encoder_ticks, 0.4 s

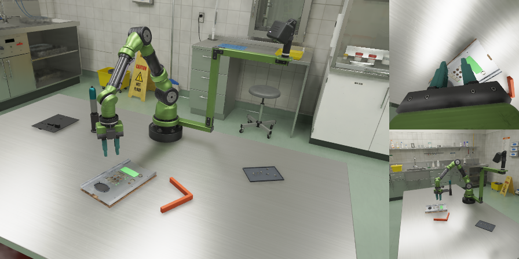R joints 29 23 27 112 -28 56 -54, 380 -44 86, 0 1 -100, -69 72 1, 34. Camera 1200 601 703, -84 -31 -44, -38 92 7
2383,2311,2354,3321,1724,2687,1433,34

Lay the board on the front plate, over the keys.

2475,2278,2268,3342,1778,2678,1510,34
